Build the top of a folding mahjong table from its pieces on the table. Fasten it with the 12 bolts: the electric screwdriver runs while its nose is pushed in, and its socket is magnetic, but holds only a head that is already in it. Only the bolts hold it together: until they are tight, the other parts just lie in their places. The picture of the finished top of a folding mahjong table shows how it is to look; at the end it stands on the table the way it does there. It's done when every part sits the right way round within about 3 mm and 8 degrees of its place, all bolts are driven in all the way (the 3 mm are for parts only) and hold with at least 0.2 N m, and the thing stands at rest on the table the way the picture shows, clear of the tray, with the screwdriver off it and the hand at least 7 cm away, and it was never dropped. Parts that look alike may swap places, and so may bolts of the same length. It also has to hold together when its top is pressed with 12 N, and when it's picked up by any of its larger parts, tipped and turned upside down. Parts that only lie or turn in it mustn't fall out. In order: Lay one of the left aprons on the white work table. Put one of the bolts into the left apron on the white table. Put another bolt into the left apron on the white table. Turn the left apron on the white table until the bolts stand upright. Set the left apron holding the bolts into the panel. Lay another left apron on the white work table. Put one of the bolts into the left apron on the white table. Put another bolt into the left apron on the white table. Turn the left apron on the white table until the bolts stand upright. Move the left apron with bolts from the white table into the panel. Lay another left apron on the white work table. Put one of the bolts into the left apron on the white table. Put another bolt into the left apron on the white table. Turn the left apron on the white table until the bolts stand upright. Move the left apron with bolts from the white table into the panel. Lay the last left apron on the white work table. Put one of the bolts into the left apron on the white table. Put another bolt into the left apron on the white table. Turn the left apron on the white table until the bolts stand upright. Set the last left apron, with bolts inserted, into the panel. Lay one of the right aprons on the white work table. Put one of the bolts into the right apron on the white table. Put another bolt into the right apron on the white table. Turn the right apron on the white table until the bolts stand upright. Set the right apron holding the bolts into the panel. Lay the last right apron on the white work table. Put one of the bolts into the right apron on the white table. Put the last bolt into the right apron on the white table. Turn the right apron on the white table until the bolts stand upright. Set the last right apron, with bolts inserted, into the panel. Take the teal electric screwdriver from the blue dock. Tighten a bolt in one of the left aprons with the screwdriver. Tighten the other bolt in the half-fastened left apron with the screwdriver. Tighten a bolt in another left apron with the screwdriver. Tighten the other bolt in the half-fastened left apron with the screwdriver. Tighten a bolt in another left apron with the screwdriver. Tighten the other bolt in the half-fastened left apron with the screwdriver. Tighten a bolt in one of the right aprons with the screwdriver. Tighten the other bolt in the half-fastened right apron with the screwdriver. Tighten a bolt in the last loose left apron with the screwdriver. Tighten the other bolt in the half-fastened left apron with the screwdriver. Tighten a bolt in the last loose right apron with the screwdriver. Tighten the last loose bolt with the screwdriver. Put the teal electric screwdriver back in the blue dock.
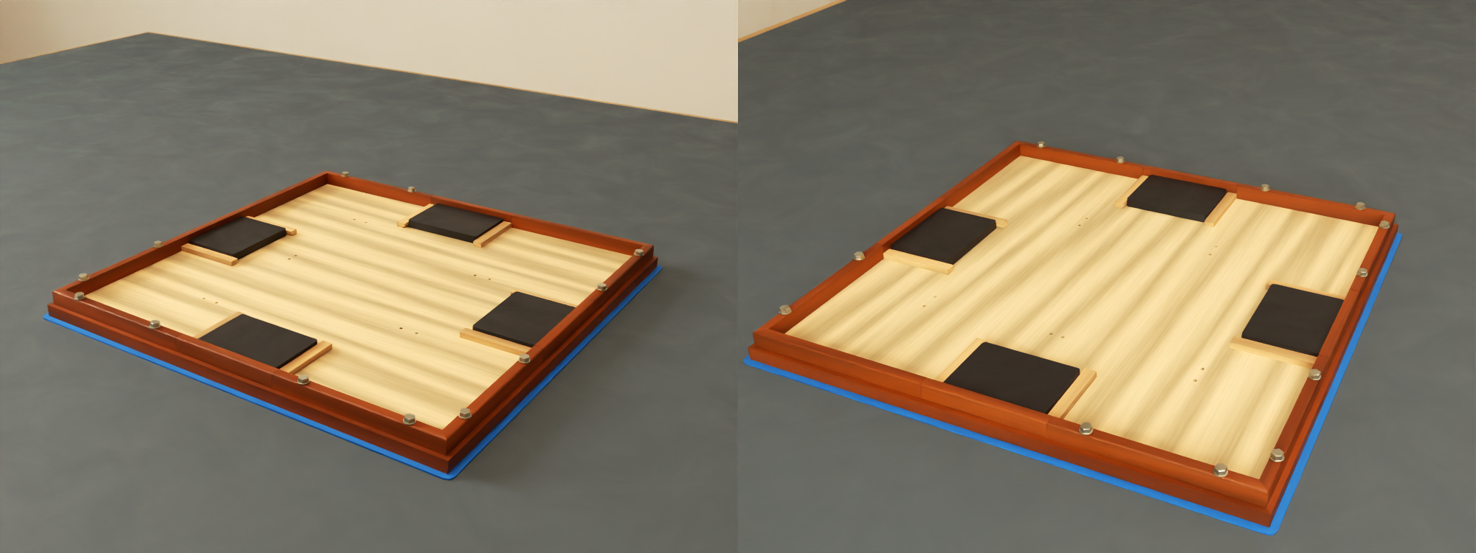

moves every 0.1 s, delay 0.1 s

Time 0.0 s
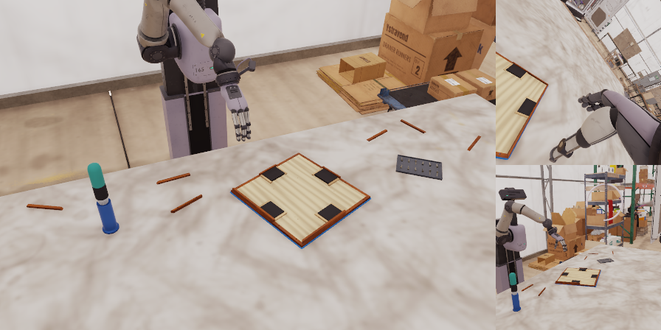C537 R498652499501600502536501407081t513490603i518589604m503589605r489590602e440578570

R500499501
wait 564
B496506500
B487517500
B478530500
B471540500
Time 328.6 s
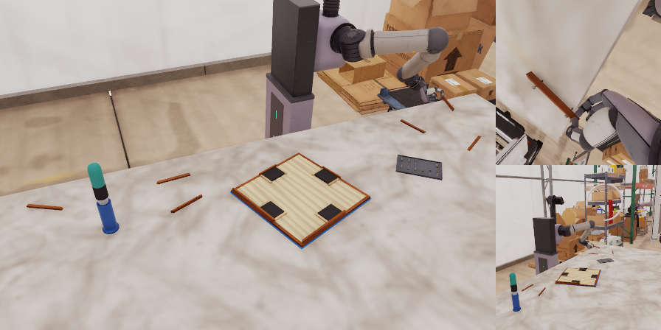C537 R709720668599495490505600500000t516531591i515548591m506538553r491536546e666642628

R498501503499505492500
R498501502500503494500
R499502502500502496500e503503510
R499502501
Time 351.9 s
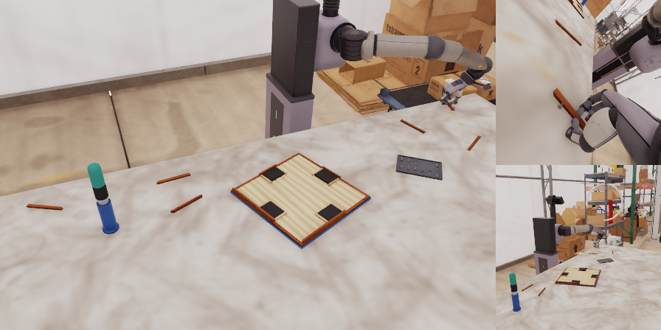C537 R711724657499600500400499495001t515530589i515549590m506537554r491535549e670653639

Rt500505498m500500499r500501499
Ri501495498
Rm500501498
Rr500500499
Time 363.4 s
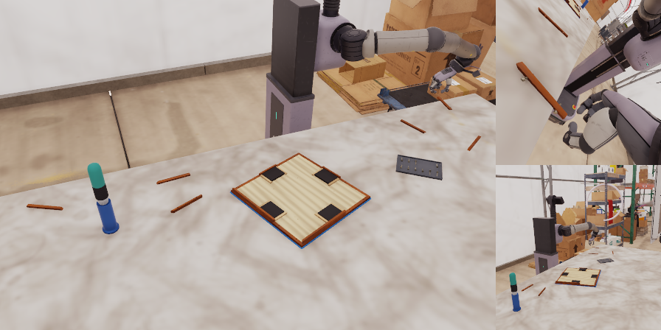C537 R705719675499600500401499488010t515524590i515556592m506537562r492534555e670648645

R501508489
R501510490500501499500
R501509494
R500508497
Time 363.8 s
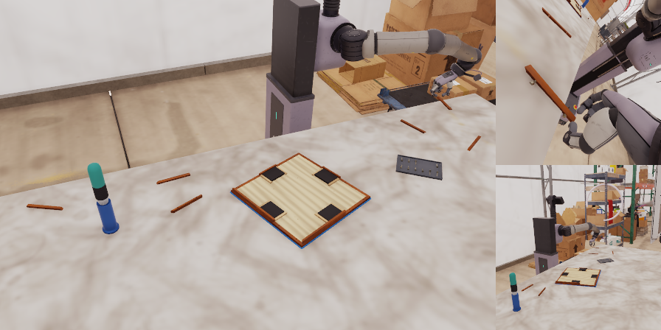C537 R706723671500600500401500489010t515524590i515556592m506537562r492534555e670649643

R499505500
R499503501
R499501501
hold
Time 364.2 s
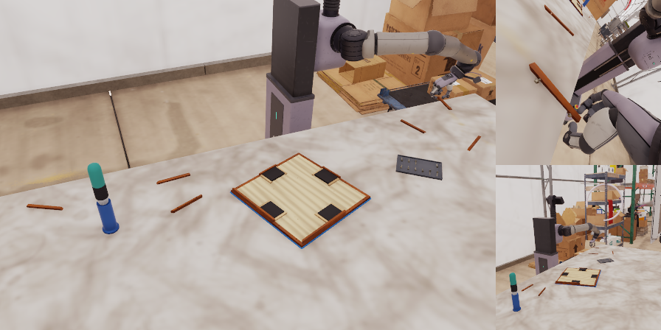C537 R706724671500600500401500489010t515524590i515556592m506537562r492534555e670650644

hold
Rt500501500i500499500
Rt500504499i501496499r500500499
Rt500507497i501493497m500500497r500500497
Rt500510496i501491496
Ri501493497r500500498
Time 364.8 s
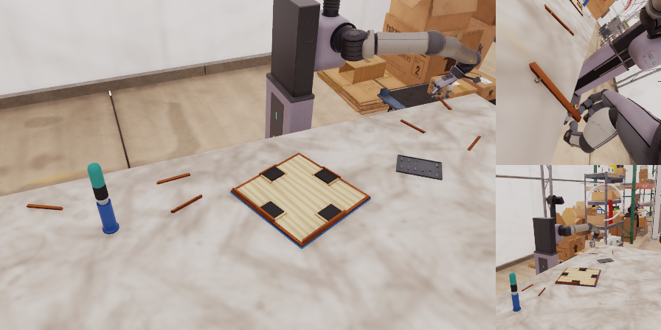C537 R706724671500600500401500489005t515527589i515552590m506537561r492534554e670650644

Rm500500497r500500498
Rt501505498i501494498r500500498
Rt501506498i501493497m500500497r500500498
Rt501507498m500500497r500500498
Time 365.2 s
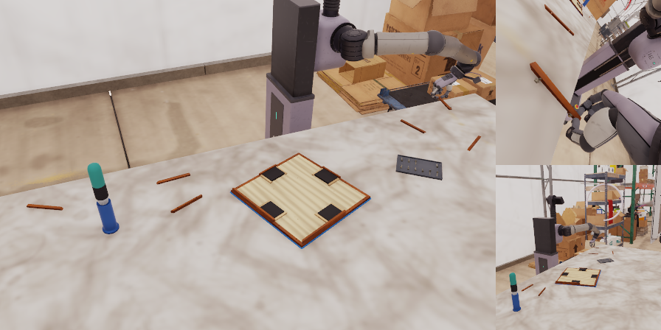C537 R706724671500600500401500489000t515530588i515550590m506537557r492534551e670650644

Ri502492496r500500498
Rt501508497m500500498r500501498
Rm500501498r500501498
Ri501491496
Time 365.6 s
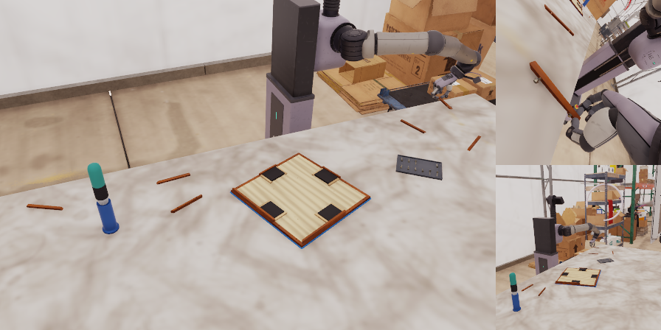C537 R706724671500600500401500489000t515531589i517549591m506537554r492534549e670650644

Rr500501499
hold
Rt501508496r500501499
hold
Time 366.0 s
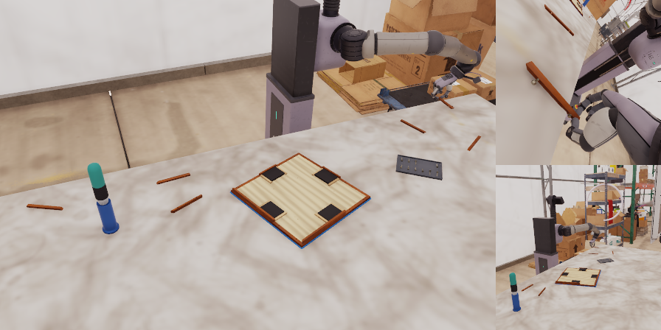C537 R706724671500600500401500489000t515531589i517549591m506538553r492535547e670650644

hold
hold
hold
hold
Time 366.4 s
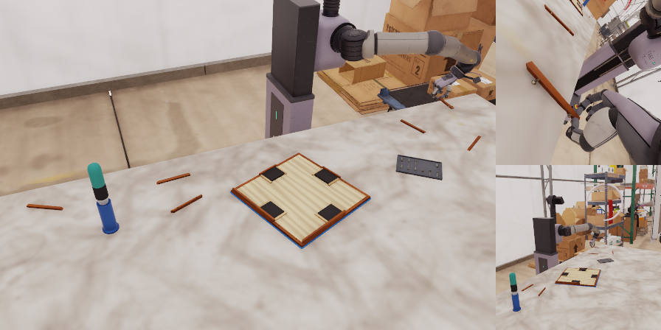C537 R706724671500600500401500489000t515531589i517549591m506538553r492536547e670650644

hold
Ri500491495
hold
hold
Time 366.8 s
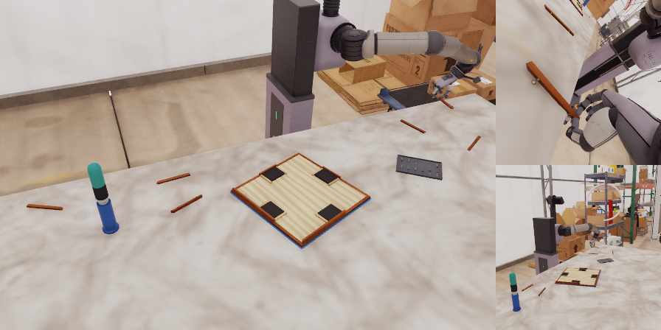C537 R706724671500600500401500489000t515531590i516549591m506538553r492536547e670650644

hold
hold
hold
hold
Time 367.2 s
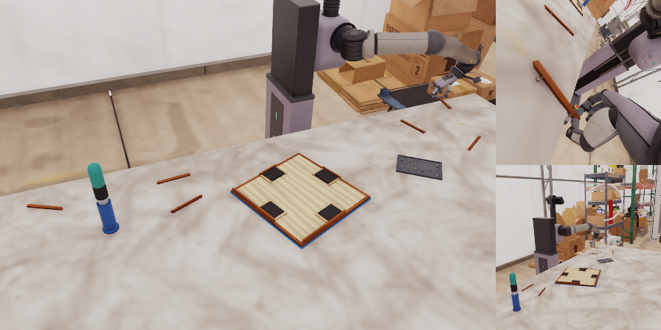C537 R706724671500600500401500489000t515530590i515549591m506538553r492536547e670650644

hold
hold
hold
hold
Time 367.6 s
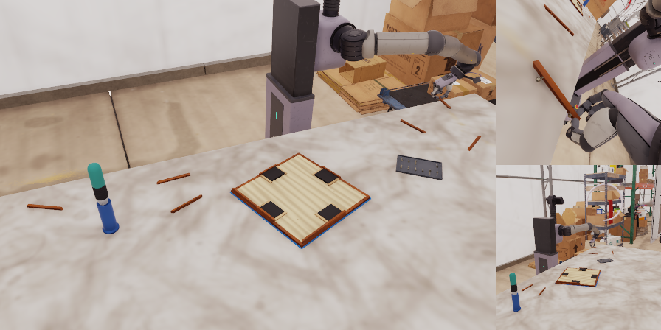C537 R706724671500600500401500489000t515530590i515549591m506538553r492536547e670650644

hold
hold
hold
hold
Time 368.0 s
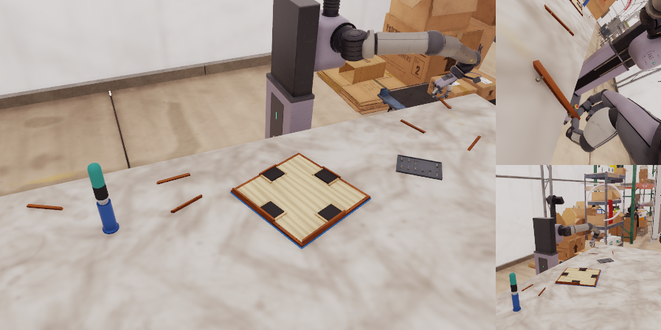C537 R706724671500600500401500489000t515530590i515549591m506538553r492536547e670650644

hold
hold
hold
hold
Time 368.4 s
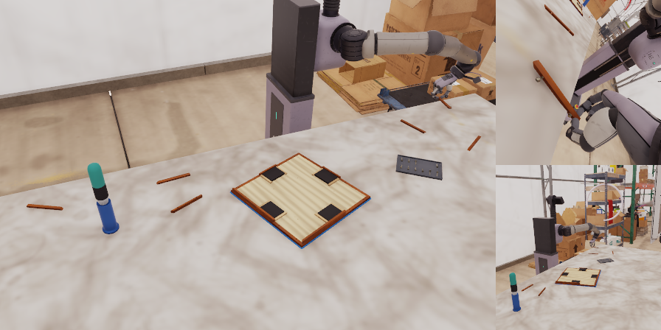C537 R706724671500600500401500489000t515530590i515549591m506538553r492536547e670650644

hold
hold
Rt501508496
hold
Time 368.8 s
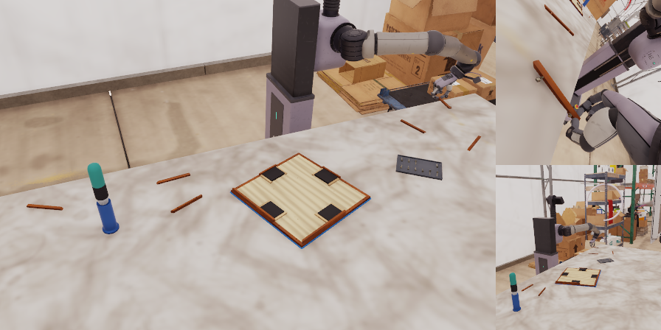C537 R706724671500600500401500489000t515530590i515549591m506538553r492536547e670650644

hold
hold
hold
hold
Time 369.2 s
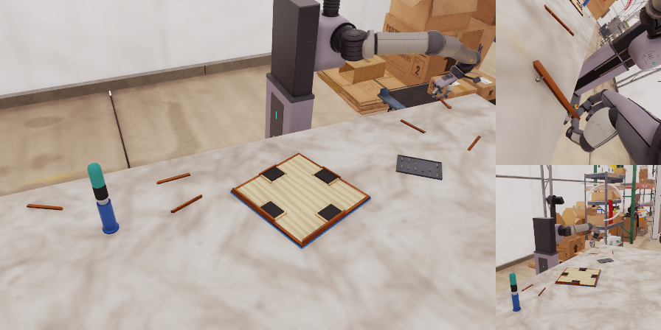C537 R706724671500600500401500489000t515530590i515549591m506538553r492536547e670650644

Ri502491494
hold
hold
hold
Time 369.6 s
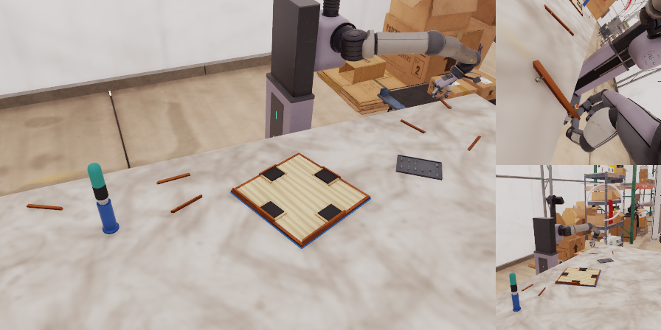C537 R706724671500600500401500489000t515530590i515549591m506538553r492536547e670650644

Rt501508497
hold
hold
hold
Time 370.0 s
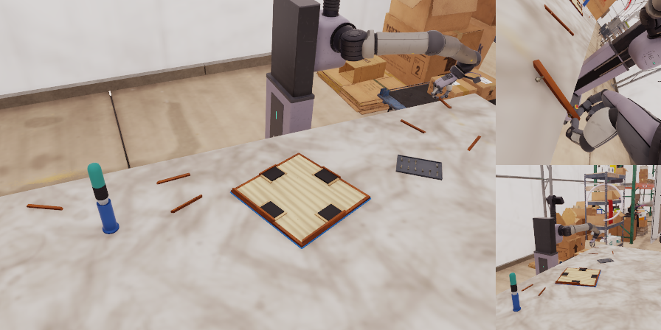C537 R706724671500600500401500489000t515530590i515549591m506538553r492536547e670650644

hold
Rt501508496
hold
hold
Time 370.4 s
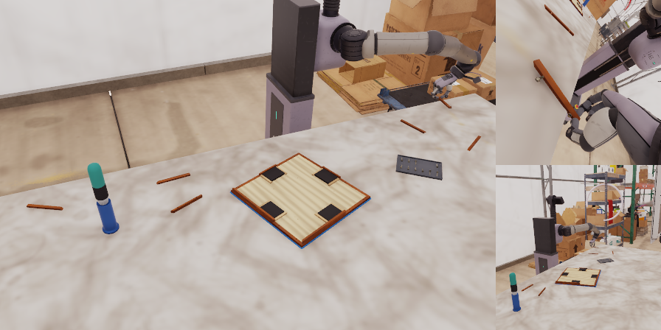C537 R706724671500600500401500489000t515530590i515549591m506538553r492536547e670650644

hold
hold
hold
hold
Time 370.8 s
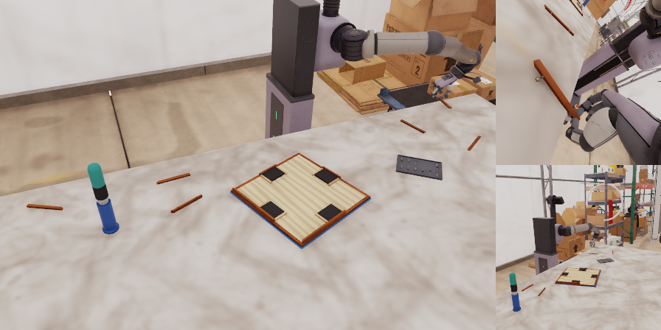C537 R706724671500600500401500489000t515530590i515549591m506538553r492536547e670650644

hold
hold
hold
hold
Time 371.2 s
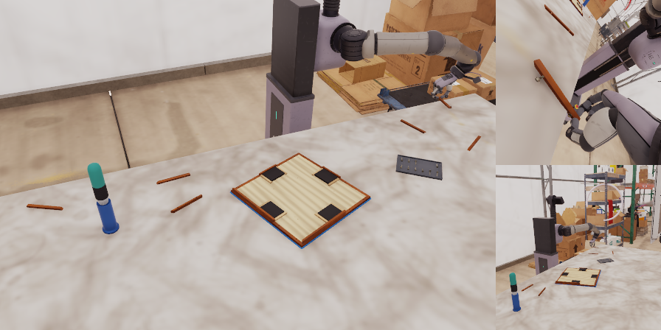C537 R706724671500600500401500489000t515530590i515549591m506538553r492536547e670650644

hold
hold
R499498500500501499500
R499496500500501498500
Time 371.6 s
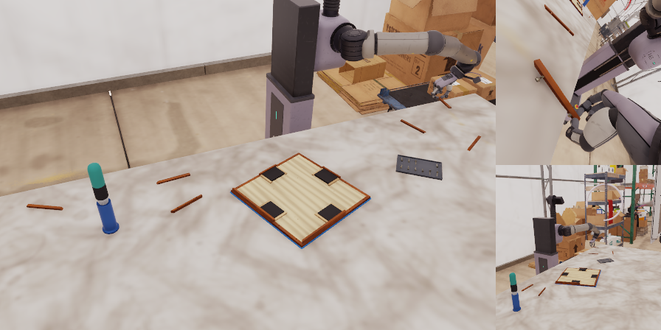C537 R706724671500600500401500489000t515530590i515549591m506538553r492536547e670650644

R500495500501501492500
R499496500501502486500
R499496500501502482500
R498496500502503480500e491478470
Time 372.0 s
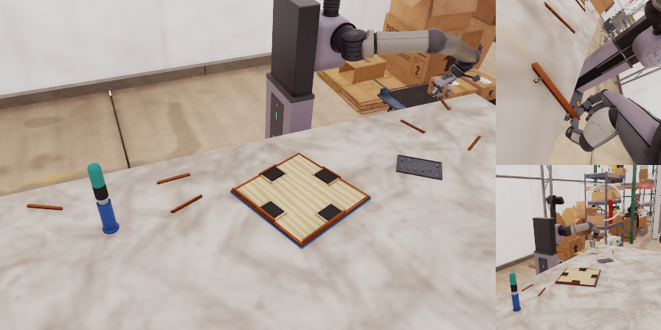C537 R706723671508600501401508491000t515530590i516549591m506538553r492536547e669647640

R499497500502502479500
R498497500501503478500
R498498500500502478500
R498497501501503479500
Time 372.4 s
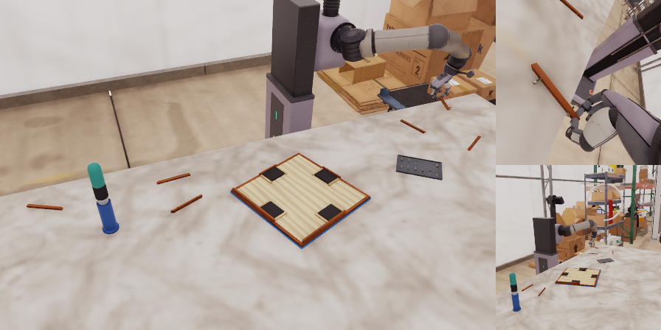C537 R707723670535594502406535495000t515530590i516549591m506538553r492536547e665637629

R499498501501502479500
R499498500501503479500
R499498500500502479500
R498498500500503479500i501492496e492486494
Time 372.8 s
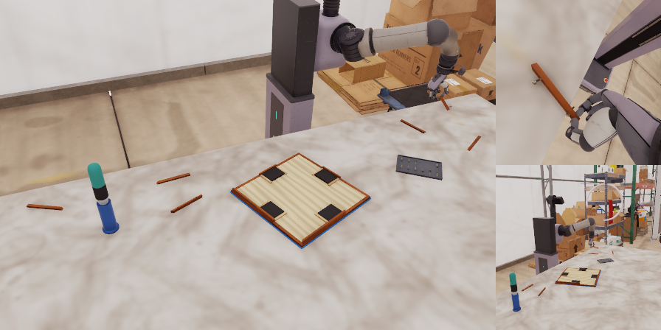C537 R708722670558582501418558498000t515530590i516548591m506538553r492536547e662631624

R498499501500502479500
R498499501500502478500
R499499501499502478500i502492495
R498499500499503479500t500509496
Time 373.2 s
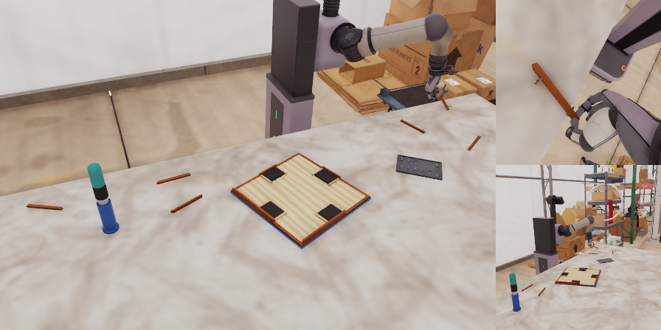C537 R708721670577564499436577500000t515530590i515548591m506538553r492536547e660626625

R498500500499503479500
R498500500499503479500i501491495e503504504
R499500500499502478500
R500499501499502478500t501509495
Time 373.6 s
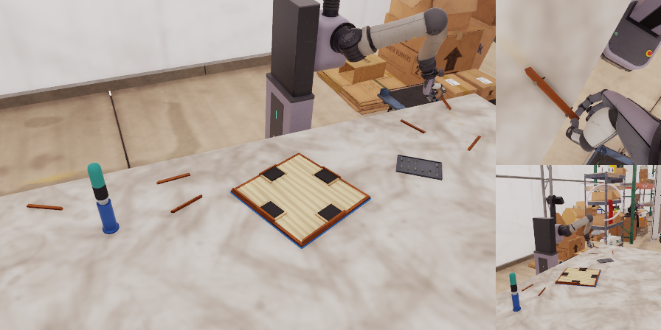C537 R708721669590543495457590501000t515530590i515548591m506538553r492536547e661626628

R500499501499502478500
R500499501499503479500
R500499501500502481500
R500499501500502484500
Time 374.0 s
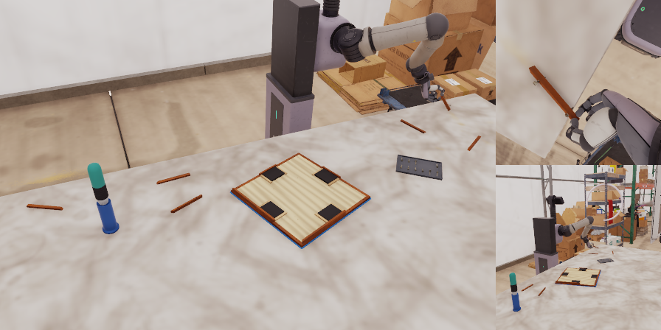C537 R709720669597522493478598501000t515530591i515548591m506538553r492536547e663630629

R500500501500501488500
R499500501499501492500
Ri502492496
R499499500500500498500
